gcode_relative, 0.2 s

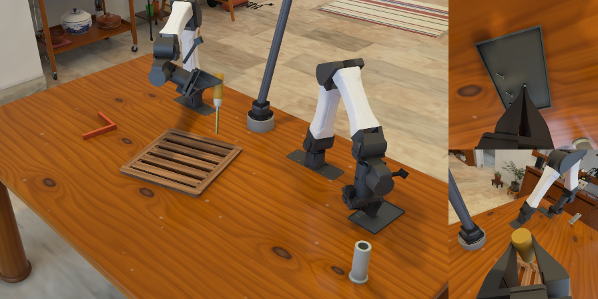R 205 0 254, -46 81 -38, 66 59 46, 31. L 165 593 15, 0 0 -100, 48 88 0, 1. Camera 1321 1198 1026, -58 -61 -54, -72 69 -2

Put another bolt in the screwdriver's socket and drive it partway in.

T1 G91 G1 X0.0 Y0.0 Z0.0 A0.0 B0.0 C0.0 S21.2
T2 G91 G1 X-0.3 Y-0.9 Z6.9 A-0.2 B0.1 C0.0 S0.0
